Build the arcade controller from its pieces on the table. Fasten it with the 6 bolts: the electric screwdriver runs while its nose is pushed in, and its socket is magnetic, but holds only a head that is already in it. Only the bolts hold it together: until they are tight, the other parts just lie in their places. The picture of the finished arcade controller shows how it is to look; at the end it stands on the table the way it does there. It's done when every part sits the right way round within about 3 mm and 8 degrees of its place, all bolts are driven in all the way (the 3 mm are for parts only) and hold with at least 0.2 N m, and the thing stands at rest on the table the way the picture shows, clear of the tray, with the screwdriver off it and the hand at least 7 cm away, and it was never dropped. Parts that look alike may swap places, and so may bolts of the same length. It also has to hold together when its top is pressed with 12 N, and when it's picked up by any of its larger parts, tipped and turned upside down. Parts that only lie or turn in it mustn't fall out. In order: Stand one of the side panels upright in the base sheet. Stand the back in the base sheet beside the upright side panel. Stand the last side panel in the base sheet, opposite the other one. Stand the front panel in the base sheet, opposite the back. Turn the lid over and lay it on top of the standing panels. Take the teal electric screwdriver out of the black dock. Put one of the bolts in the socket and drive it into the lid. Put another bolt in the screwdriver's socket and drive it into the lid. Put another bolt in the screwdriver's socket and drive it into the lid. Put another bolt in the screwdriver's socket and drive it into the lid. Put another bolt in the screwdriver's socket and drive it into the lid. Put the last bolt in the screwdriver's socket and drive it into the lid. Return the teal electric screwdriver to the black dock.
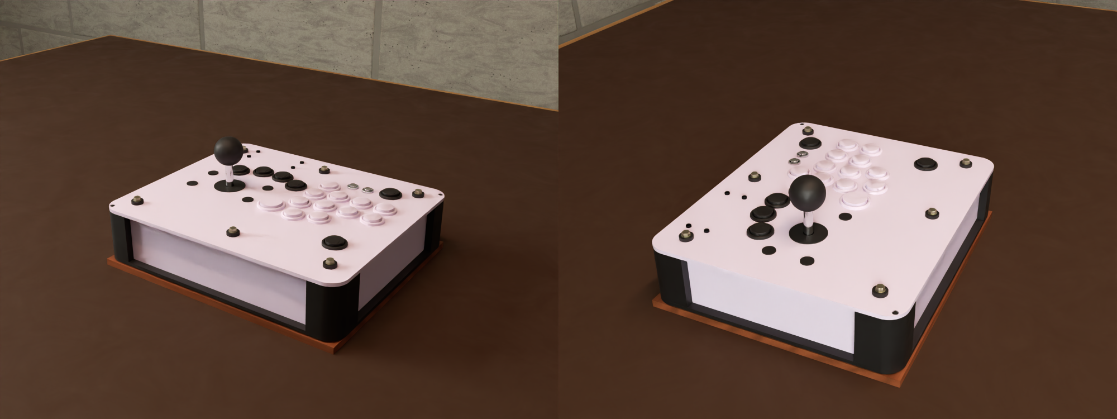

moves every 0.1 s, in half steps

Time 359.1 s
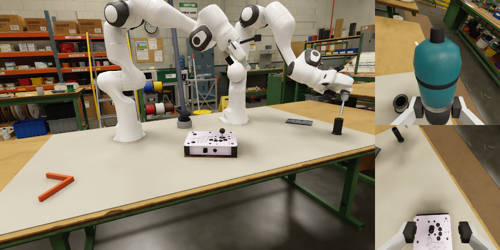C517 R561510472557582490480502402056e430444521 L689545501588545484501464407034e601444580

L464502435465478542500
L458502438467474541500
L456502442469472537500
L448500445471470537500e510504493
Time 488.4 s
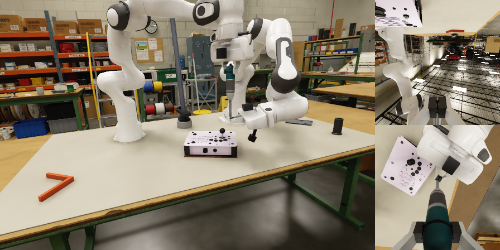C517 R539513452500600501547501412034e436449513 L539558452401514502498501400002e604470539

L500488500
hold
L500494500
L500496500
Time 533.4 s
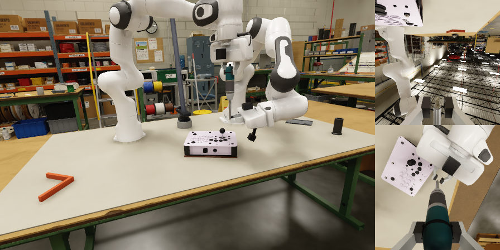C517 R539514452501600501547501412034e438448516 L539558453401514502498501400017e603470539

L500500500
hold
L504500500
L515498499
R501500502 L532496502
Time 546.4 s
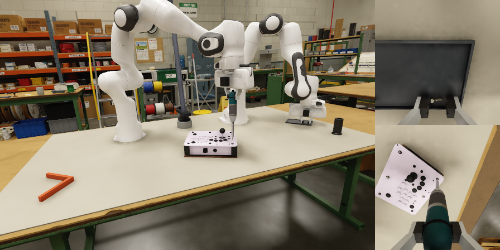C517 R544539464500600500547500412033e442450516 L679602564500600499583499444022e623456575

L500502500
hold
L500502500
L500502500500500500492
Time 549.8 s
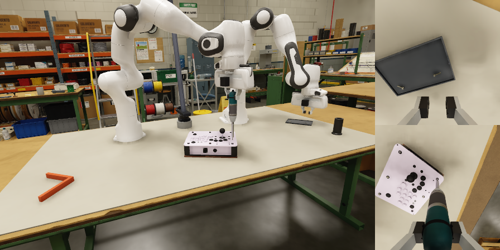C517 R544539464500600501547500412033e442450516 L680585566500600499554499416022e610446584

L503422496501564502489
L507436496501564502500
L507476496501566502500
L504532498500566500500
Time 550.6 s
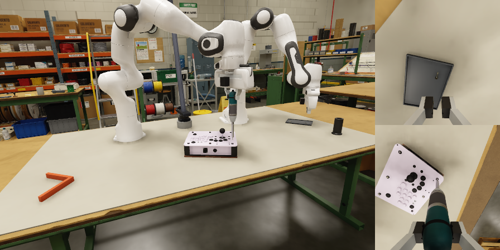C517 R544539464500600500547500412033e442450516 L682588566499600500461499408011e614448583

L504546498499534498500
L502530499499520498500
L499516498500510500500
L497506499500504500500
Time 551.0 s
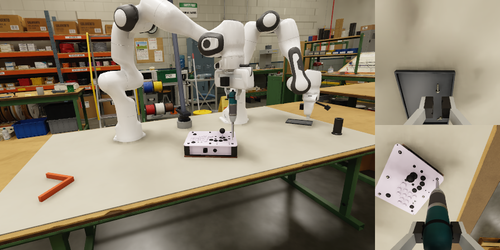C517 R544539464500600500547500412033e442450516 L682595565499600500444499417011e620452582

L500500500
hold
hold
hold
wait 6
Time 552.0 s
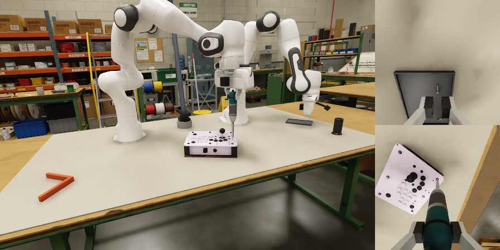C517 R544539464500600500547500412033e442450516 L682595565499600500444499417011e620452582

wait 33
R500500500 L500502500
R500508500502500499500 L500506500
R500516500 L500512500
R499516498 L502520499
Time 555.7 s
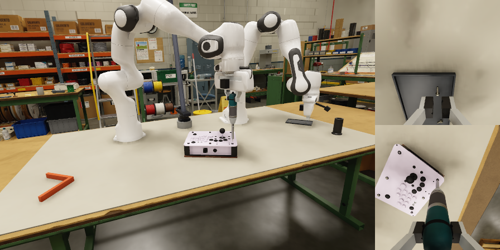C517 R544542464501600501547501412033e443451515 L682597565499600500444499417011e621453581

R500510500 L502526499500498500500
R500506500 L500522500
L501514502
L501508502
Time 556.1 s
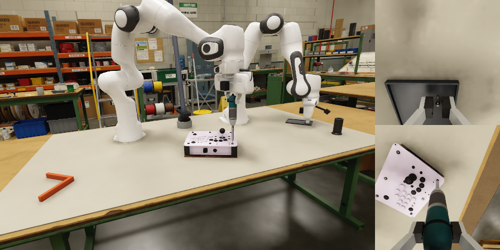C517 R544543464501600501547501412033e443451515 L682601565499600500445499417011e625456580

L498506501
R500498500 L499504498
hold
L500502500
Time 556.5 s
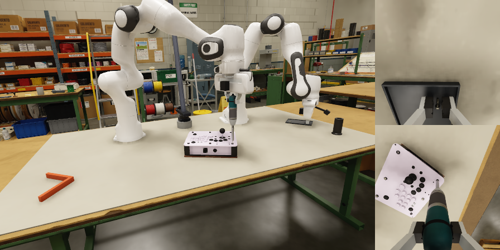C517 R544543464501600501547501412033e443451515 L682602565499600500445499417011e626456580

R500500500 L500502500
L500504500
hold
L500502500
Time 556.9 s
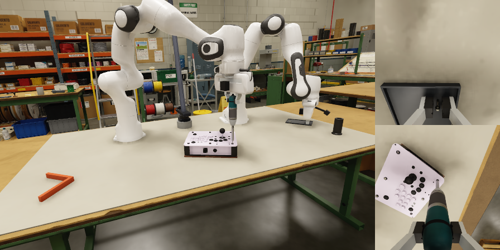C517 R544543464501600501547501412033e443451515 L682602565499600500445499417011e626457580

R500500500 L500502500
hold
L500502500
hold
hold
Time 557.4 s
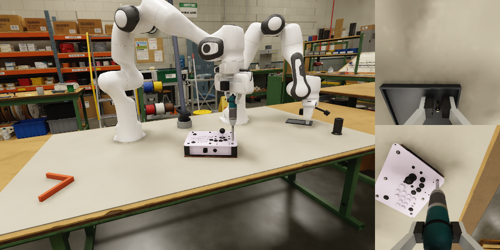C517 R544543464501600501547501412033e443451515 L682603565499600500445499417011e627457579

hold
hold
hold
L500500500500500500489
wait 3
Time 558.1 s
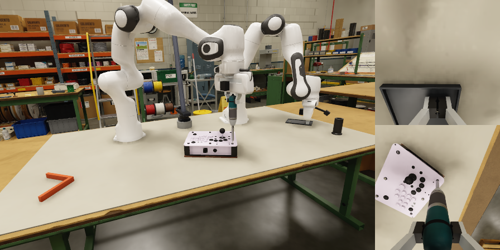C517 R544543464501600501547501412033e443451515 L682603565499600500445499417002e627457579

hold
hold
hold
hold
hold
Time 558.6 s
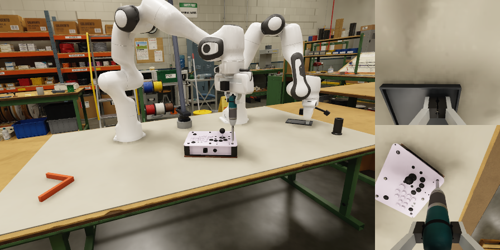C517 R544543464501600501547501412033e443451515 L682603565499600500445499417002e627457579

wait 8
R500498500
hold
R497498499
R497500499
R496500497
hold
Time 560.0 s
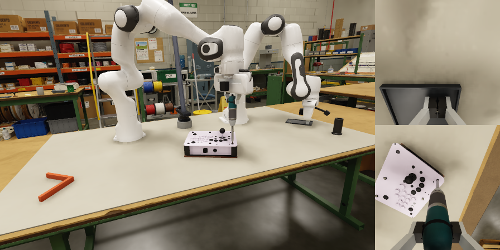C517 R544543464501600501547501412033e443451515 L682603565499600500445499417002e627457579

hold
hold
R503498501
R503500501
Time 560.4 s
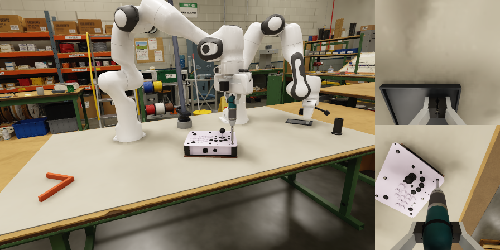C517 R544543464501600501547501412033e443451515 L682603565499600500445499417002e627457579

hold
hold
hold
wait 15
R500502500
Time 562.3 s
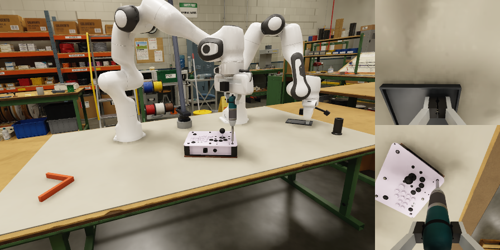C517 R544544464501600501547501412033e443451515 L682603565499600500445499417002e627457579

R500506500
R500512500
R500512500
R500512500
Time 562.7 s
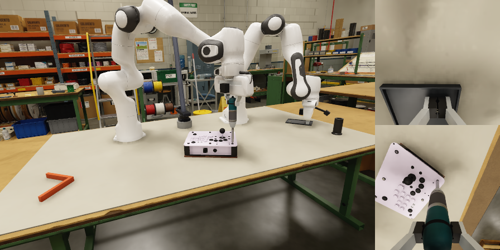C517 R544545464501600502547501412033e444452514 L682603565499600500445499417002e627457579

R500516500
hold
R498512501
R498514501
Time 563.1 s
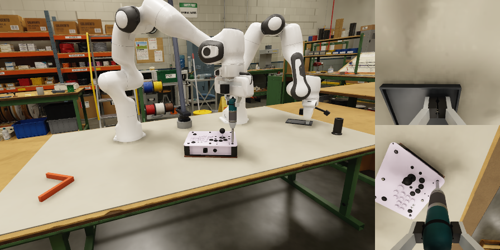C517 R544546464500600501547501412033e444452514 L682603565499600500445499417002e627457579

R498516501
hold
R498516501
hold
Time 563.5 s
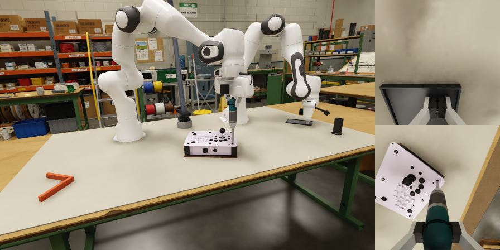C517 R544546464500600501547501412033e444452514 L682603565499600500445499417002e627457579

hold
R498516501
hold
R498518501
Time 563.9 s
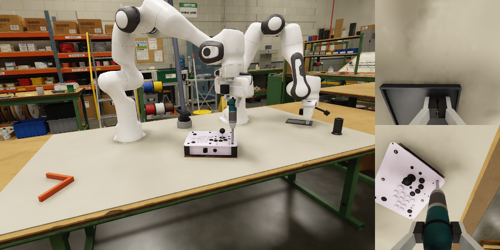C517 R544546464500600501547501412033e444452514 L682603565499600500445499417002e627457579

hold
hold
R498516501
hold
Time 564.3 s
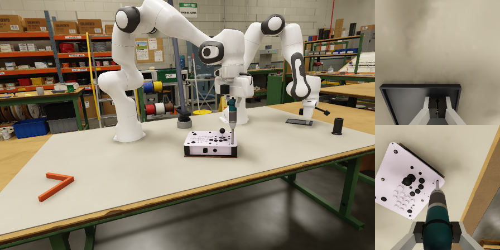C517 R544547464500600501547501412033e444452514 L682603565499600500445499417002e627457579

hold
R498516501
hold
R498516501
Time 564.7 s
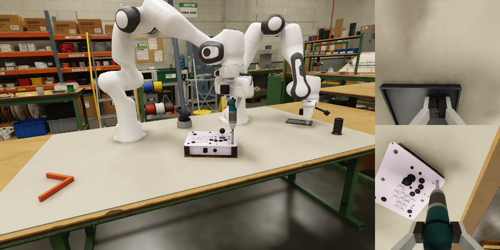C517 R544547464500600501547501412033e444452514 L682603565499600500445499417002e627457579

hold
R498518501
hold
hold
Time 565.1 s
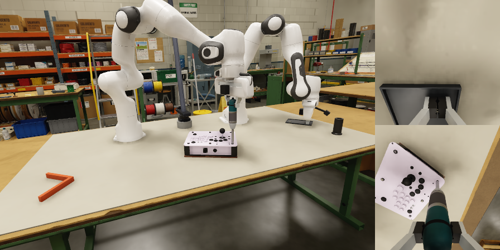C517 R544547464500600501547501412033e445452514 L682603565499600500445499417002e627457579

R498516501
hold
hold
R498516501
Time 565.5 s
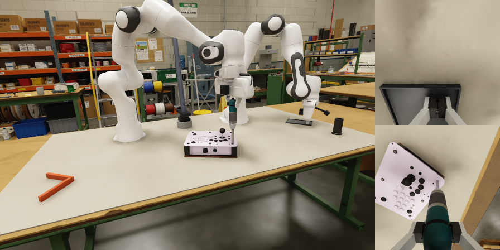C517 R544547464500600501547501412033e445452514 L682603565499600500445499417002e627457579

hold
R498518501
hold
R498516501
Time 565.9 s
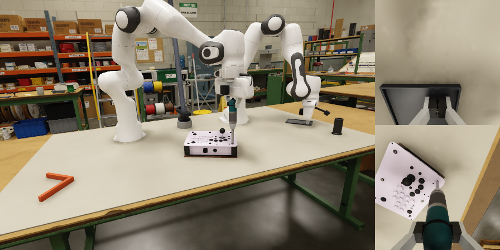C517 R544547464500600501547501412033e445452514 L682603565499600500445499417002e627457579

hold
hold
R498516501
hold
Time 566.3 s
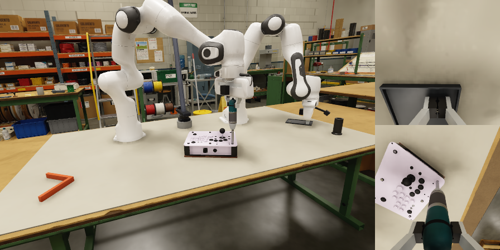C517 R544547464500600501547501412033e445452514 L682603565499600500445499417002e627457579

hold
R498516501
hold
hold
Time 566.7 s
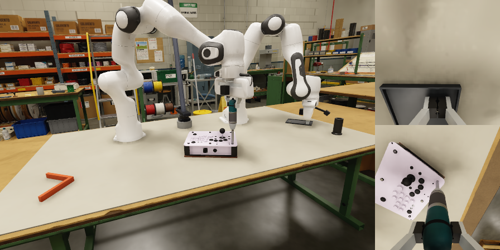C517 R544547464500600501547501412034e445452514 L682603565499600500445499417002e627457579

hold
hold
hold
hold
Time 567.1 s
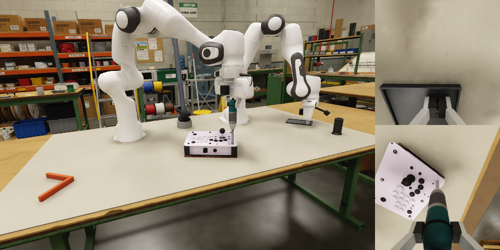C517 R544547464500600501547501412034e445452514 L682603565499600500445499417002e627457579

hold
hold
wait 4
Re492506475
hold
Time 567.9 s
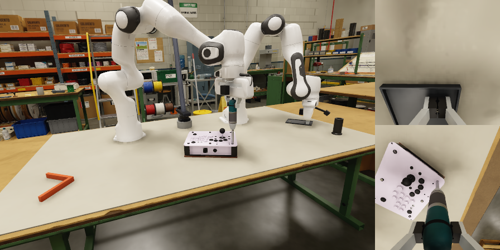C517 R544547464500600501547501412034e444452512 L682603565499600500445499417002e627457579

hold
hold
hold
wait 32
L500498500
